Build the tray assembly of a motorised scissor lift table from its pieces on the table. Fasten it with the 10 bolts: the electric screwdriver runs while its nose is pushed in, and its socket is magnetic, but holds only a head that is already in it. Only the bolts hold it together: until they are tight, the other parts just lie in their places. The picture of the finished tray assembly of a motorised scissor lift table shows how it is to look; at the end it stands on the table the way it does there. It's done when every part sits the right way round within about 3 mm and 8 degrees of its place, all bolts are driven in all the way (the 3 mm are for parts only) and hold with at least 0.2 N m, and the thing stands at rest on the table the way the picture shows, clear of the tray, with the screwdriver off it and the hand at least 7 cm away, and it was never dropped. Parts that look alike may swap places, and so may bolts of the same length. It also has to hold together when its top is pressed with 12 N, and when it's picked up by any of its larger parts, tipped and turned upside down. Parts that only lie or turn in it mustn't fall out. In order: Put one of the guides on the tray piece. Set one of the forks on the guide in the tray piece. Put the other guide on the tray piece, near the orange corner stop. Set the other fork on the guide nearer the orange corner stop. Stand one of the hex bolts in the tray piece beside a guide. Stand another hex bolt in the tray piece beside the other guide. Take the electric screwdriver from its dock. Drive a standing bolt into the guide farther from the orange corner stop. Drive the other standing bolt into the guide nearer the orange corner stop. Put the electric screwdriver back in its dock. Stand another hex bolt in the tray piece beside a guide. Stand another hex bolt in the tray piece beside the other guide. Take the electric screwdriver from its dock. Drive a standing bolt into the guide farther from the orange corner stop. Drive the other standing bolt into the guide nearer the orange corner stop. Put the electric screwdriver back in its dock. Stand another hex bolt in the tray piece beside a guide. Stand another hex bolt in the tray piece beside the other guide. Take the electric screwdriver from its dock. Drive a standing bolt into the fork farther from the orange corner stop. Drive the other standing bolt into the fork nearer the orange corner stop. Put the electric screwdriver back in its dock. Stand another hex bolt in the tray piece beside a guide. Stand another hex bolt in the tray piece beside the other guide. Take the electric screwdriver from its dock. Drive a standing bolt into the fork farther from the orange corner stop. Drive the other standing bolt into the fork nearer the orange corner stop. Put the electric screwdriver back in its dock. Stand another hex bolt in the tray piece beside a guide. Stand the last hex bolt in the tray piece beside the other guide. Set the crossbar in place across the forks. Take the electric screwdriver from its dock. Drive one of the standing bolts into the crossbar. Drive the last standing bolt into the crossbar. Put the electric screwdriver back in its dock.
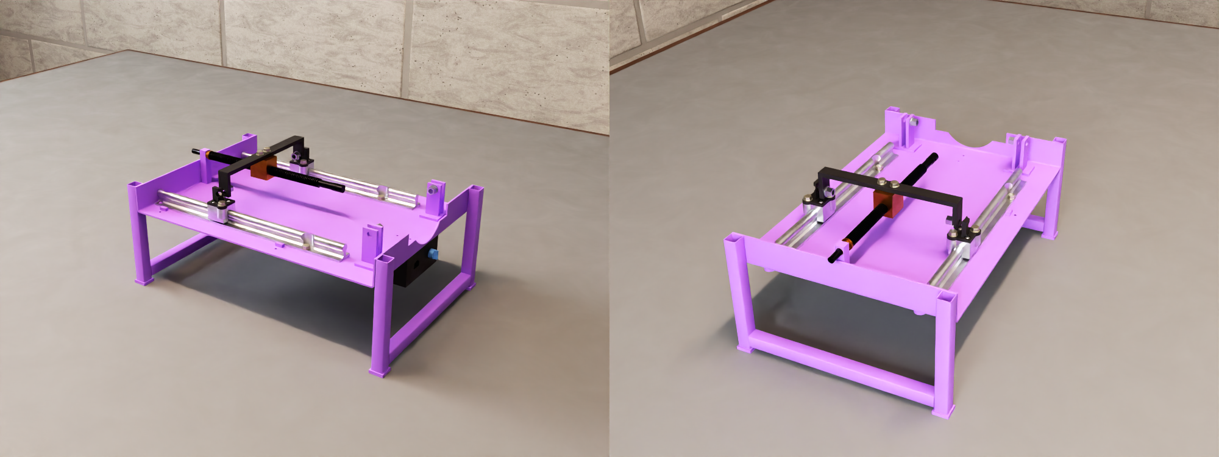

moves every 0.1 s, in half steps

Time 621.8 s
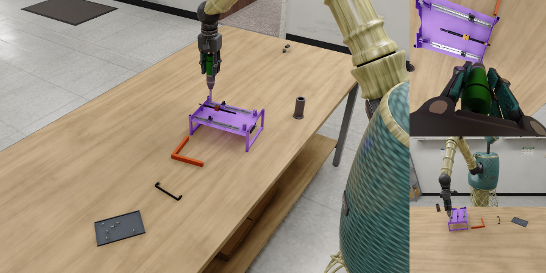C538 R503678591501600504412499547034e571547525

hold
hold
hold
hold
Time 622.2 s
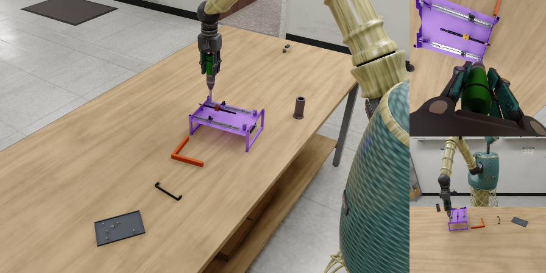C538 R503679591501600503412499547034e571547525

hold
hold
hold
hold
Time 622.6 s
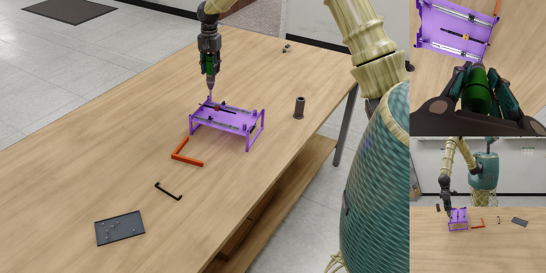C538 R503679591501600503412500547034e571547525

hold
hold
hold
hold
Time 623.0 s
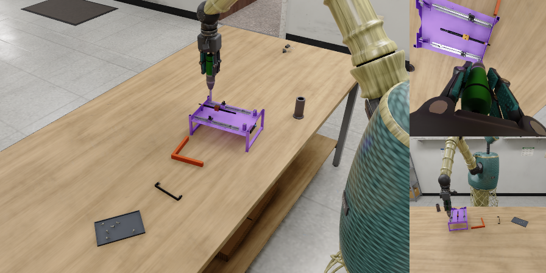C538 R503679591501600503412500547034e571547525

hold
hold
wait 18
R497506497499500504500
R497504500499500501500
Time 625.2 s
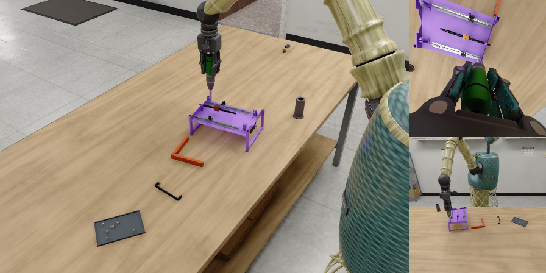C538 R503679591501600503412500547034e571547525

R497502500
R497498500499502501500
R497490500500502500500
R496482499500500500500
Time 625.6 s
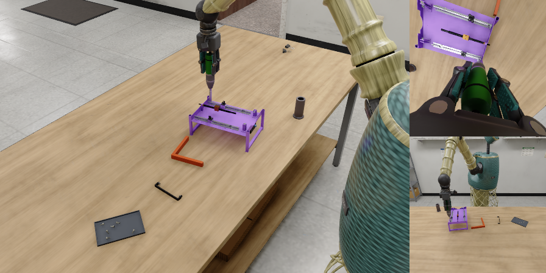C538 R502678592502600502412501547034e570547525

R496468499501500499500
R499454499501500499500
R503450494
R509448492
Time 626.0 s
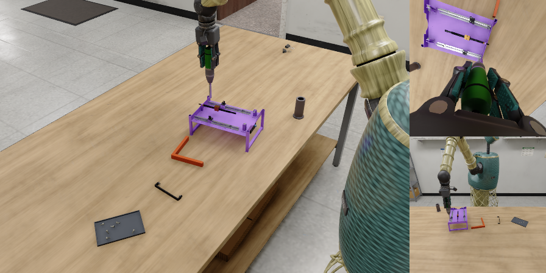C538 R502670592503600503412502547034e572544522

R512444483
R518440472
R525440459
R534446448
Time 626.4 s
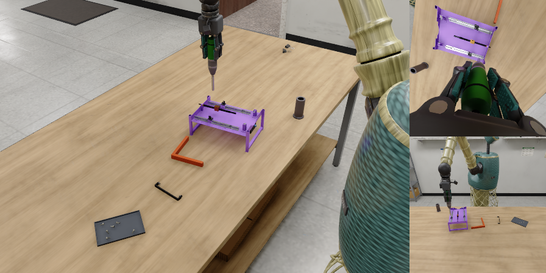C538 R506658586503600503412502547034e579537516

R541456439
R547466430
R548478423
R550490419e518460427
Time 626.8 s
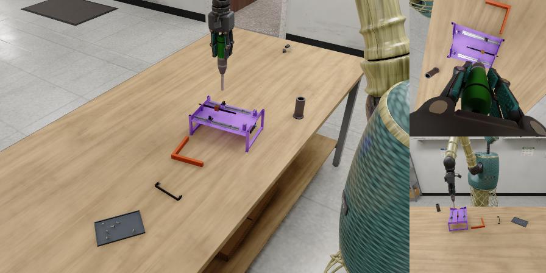C538 R516652571503600503412501547034e589527504

R553502419e497462414
R551512420e490468412
R550520425e486478422
R544526433e483486433
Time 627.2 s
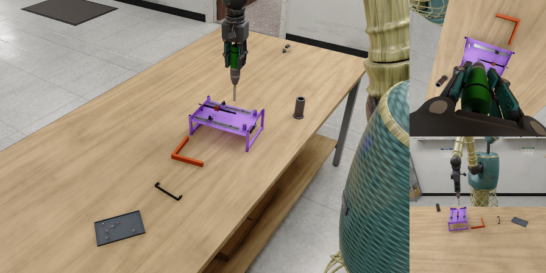C538 R526655554503600503412501547034e588520485

R538534444
R528538454e492498480
R520538466
R513534476
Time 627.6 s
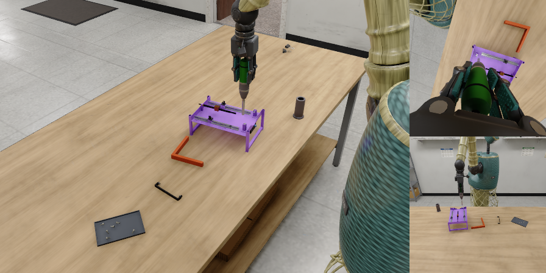C538 R533663544503600503412502547034e585519479

R507526485
R506520492
R504510496
R501504499
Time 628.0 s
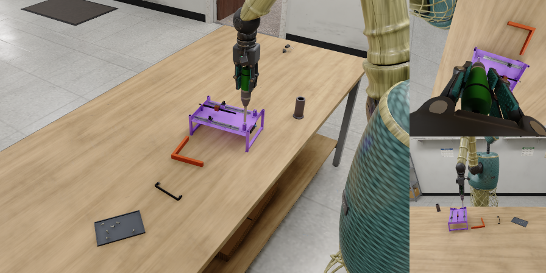C538 R534669541503600503412502547034e584520481

R499500499
hold
hold
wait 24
R500498497
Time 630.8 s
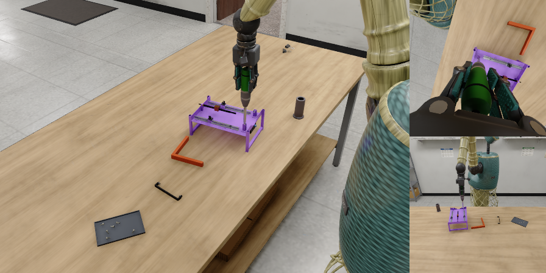C538 R534669541503600503412502547034e583520482

R499500496
R499504496
R500504497
R501504499
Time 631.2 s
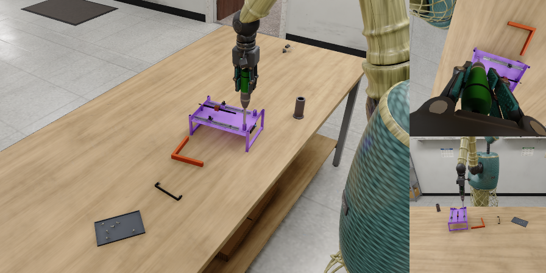C538 R534670541503600503412502547034e582520482

R501508499
R500508497
R500508497
hold
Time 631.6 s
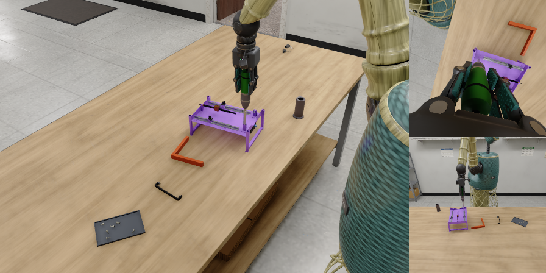C538 R534671541504600503412502547034e582520482

R500506500
R500504500
hold
hold
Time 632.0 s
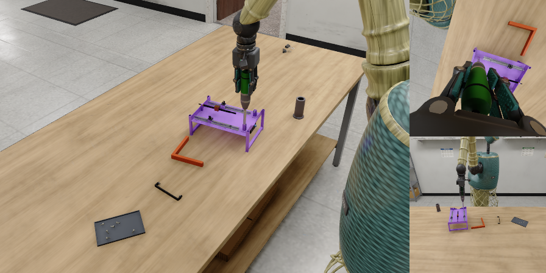C538 R534671541503600503412502547034e582521483

hold
hold
hold
hold
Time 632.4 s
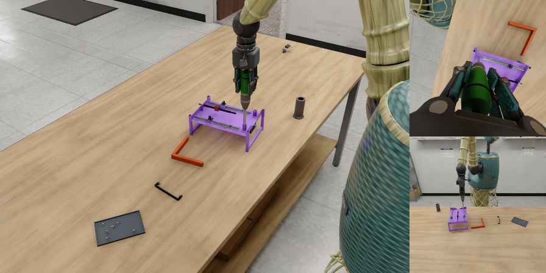C538 R534671541503600503412502547034e582521483

hold
hold
hold
R500502500
